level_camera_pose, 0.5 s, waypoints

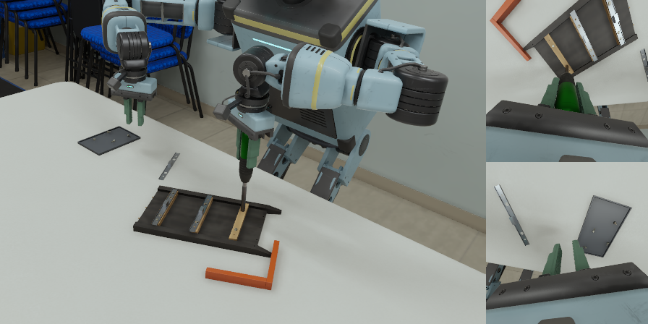R -247 613 1251, 0 100 0, -98 0 19, 22. L 50 540 954, 0 100 0, -53 0 85, 31. Base. Camera 1461, 4 50 87, 100 -8 0
R438653563500600500402500519022 L513635488500600500447500585031 B500500500

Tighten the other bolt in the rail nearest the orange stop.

L513635488500600500447500585000
